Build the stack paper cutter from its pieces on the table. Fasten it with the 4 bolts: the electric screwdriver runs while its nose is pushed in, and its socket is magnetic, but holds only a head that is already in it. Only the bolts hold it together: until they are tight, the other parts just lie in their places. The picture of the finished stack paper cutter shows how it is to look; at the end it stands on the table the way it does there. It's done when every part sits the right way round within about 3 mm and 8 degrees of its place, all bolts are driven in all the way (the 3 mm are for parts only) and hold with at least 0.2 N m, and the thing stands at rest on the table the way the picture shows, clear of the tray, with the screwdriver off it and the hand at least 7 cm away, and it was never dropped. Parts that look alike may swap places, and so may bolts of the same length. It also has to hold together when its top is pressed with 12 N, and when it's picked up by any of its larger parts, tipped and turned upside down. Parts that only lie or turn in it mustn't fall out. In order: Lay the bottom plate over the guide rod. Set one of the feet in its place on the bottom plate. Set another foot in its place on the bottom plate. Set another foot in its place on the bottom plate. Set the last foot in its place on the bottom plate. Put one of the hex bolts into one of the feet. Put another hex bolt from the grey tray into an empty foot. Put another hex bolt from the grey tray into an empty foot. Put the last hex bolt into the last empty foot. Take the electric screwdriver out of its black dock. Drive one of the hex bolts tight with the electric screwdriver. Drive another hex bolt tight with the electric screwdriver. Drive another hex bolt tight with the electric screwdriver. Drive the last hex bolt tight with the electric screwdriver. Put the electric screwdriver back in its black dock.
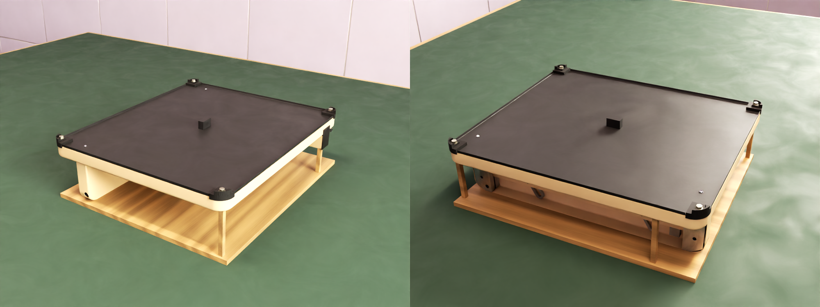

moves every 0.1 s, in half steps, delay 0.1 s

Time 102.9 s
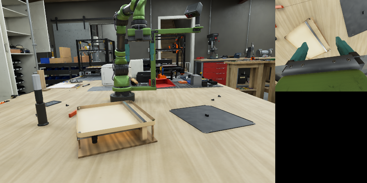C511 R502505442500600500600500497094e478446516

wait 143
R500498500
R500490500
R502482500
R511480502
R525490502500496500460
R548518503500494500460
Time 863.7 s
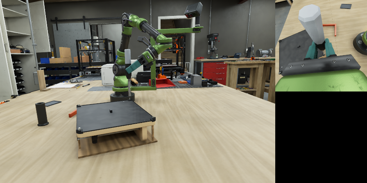C511 R486518462417556495494500600028e489448516

R503500514
hold
hold
hold
hold
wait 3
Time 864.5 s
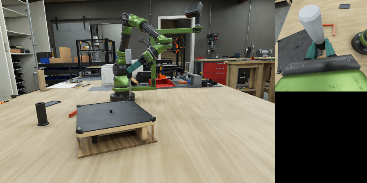C511 R487518464417556496495500600028e489448517

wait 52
R498504490
R497510478
R497510476
R497506486
hold
hold
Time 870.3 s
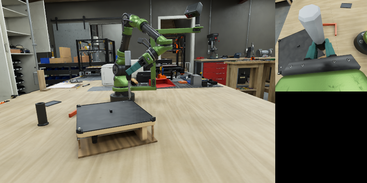C511 R486520460417556496495500600028e490449514

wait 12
R500500500
R500504500
hold
R500504500
hold
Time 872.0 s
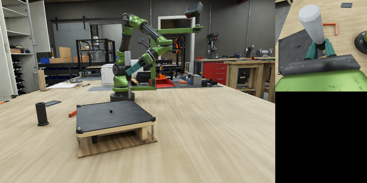C511 R486520460417556495494500600028e490449514

hold
hold
hold
hold
hold
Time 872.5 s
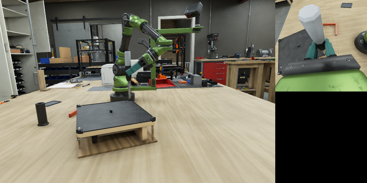C511 R486520460417556495494500600028e490449514

hold
hold
hold
hold
hold
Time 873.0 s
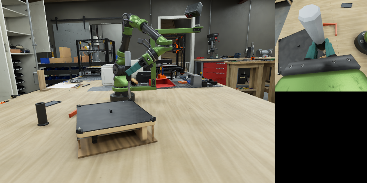C511 R486520460417556495494500600028e490449514

hold
hold
hold
hold
hold
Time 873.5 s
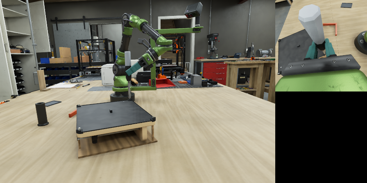C511 R486520460417556495494500600028e490449514

hold
hold
hold
hold
hold
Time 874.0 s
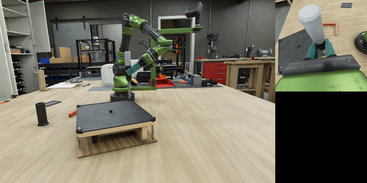C511 R486520460417556495494500600028e490449514

hold
hold
hold
hold
hold
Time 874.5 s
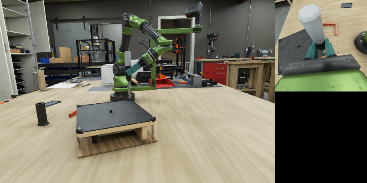C511 R486520460417556495494500600028e490449514

hold
hold
hold
hold
hold
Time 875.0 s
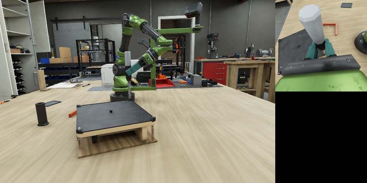C511 R486520460417556495494500600028e490449514

hold
hold
hold
hold
hold
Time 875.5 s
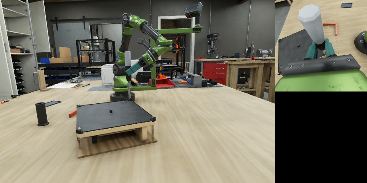C511 R486520460417556495494500600028e490449514

hold
hold
hold
hold
hold
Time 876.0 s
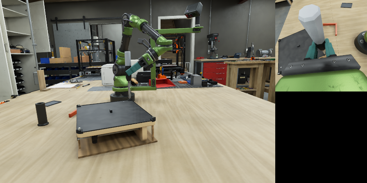C511 R486520460417556495494500600028e490449514

hold
hold
hold
hold
hold
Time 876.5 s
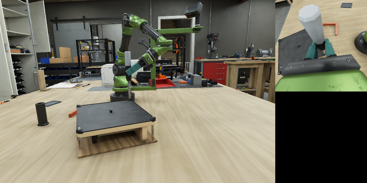C511 R486520460417556495494500600028e490449514

hold
hold
hold
hold
hold
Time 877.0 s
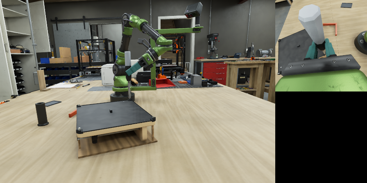C511 R486520460417556495494500600028e490449514

hold
hold
R500504502
hold
hold
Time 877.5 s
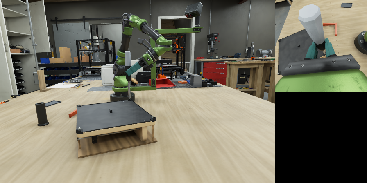C511 R486520460417555495495500600028e490449514

R500504502
hold
R500506500
hold
hold
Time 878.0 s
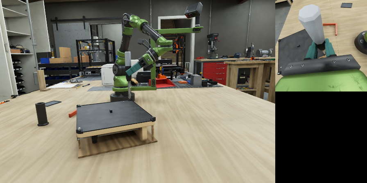C511 R486521460417555495494500600028e491449514

hold
hold
hold
hold
hold
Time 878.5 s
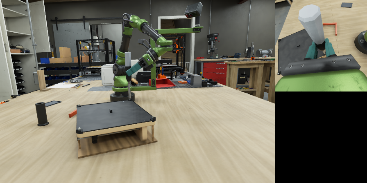C511 R486521460417556495494500600028e491449514

hold
hold
hold
hold
hold
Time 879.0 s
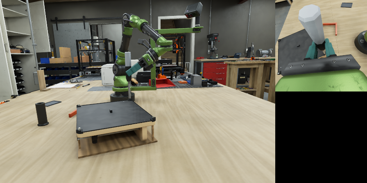C511 R486521460417556495494500600028e491449514

hold
hold
hold
hold
hold
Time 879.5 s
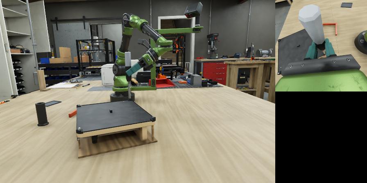C511 R486521460417556495494500600028e491449514

hold
hold
hold
hold
hold
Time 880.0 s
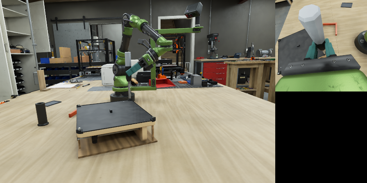C511 R486521460417556495494500600028e491449514

hold
hold
hold
hold
hold
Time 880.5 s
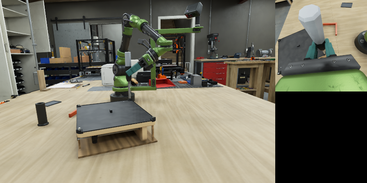C511 R486521460417556495494500600028e491449514

hold
hold
hold
hold
hold
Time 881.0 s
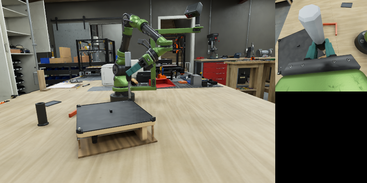C511 R486521460417556495494500600028e491449514

hold
hold
hold
hold
hold
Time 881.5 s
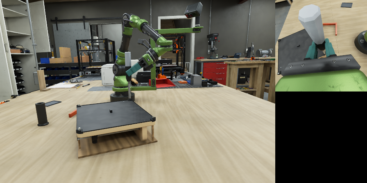C511 R486521460417556495494500600028e491449514

hold
hold
hold
hold
hold
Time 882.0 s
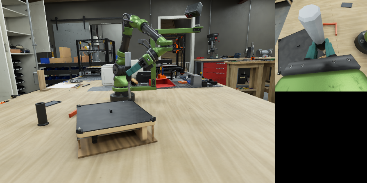C511 R486521460417556495494500600028e491449514

hold
hold
hold
hold
hold
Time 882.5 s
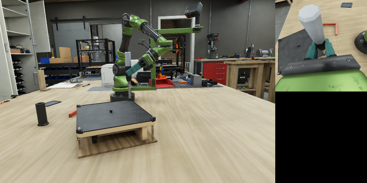C511 R486521460417556495494500600028e491449514

hold
hold
hold
hold
hold
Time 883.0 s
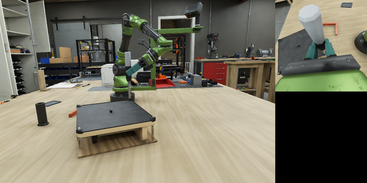C511 R486521460417556495494500600028e491449514

hold
hold
hold
hold
hold
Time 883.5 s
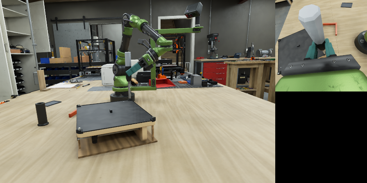C511 R486521460417556495494500600028e491449514

hold
hold
hold
R498504500
hold
